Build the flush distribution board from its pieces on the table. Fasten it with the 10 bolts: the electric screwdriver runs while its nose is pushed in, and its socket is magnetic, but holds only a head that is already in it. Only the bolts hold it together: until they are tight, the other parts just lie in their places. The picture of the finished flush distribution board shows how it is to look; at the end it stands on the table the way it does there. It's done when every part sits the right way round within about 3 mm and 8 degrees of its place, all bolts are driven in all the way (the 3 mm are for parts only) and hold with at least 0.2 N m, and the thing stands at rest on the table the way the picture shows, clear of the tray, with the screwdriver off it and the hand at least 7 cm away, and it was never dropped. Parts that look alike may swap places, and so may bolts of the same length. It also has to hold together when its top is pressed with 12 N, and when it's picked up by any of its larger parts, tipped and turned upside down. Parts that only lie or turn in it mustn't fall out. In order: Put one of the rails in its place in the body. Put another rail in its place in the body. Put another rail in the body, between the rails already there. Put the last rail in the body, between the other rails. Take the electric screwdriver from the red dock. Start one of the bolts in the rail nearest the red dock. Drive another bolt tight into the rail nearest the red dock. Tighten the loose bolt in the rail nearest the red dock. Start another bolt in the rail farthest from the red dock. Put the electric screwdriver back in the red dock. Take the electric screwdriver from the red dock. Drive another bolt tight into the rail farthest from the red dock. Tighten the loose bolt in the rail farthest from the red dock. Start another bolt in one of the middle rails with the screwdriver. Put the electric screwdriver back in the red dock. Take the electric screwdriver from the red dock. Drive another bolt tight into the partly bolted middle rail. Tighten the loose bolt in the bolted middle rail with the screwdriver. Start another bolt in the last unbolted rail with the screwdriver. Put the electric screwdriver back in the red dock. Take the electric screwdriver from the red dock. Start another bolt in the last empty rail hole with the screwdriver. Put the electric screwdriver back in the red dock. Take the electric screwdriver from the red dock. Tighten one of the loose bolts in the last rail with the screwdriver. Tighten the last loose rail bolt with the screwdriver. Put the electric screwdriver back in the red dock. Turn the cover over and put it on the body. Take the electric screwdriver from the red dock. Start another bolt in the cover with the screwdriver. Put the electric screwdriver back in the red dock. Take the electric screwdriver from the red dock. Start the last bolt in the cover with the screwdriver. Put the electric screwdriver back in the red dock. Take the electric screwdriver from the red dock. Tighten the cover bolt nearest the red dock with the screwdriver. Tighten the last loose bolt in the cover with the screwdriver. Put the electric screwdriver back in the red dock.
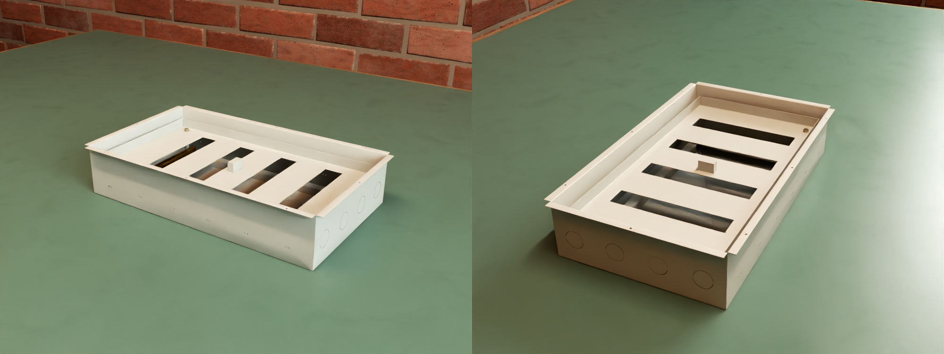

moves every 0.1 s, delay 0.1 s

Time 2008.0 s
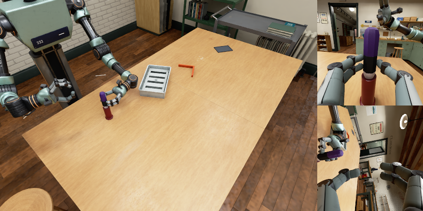C546 R398640415588495548503401485040t500471629i512528631m488528631e289665438 L421686439441495419419501559029t500523646i512477646m488477646e400662538

hold
Lt500502500m500501500
Lt500506499i500495500m500496500
Lt500511499i500491500m500491500
Lt500509500m500491501
Li500494500
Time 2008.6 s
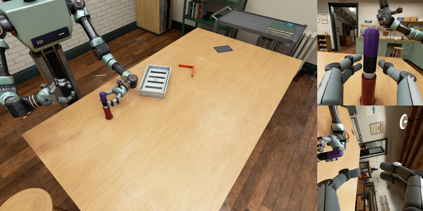C546 R398640415588495548503401485040t500471629i512528631m488528631e289665438 L421686439441496419419501559041t500530645i512471647m488472646e400662538

hold
hold
Lt500505500i500494500m500494500
Lt500506500
hold
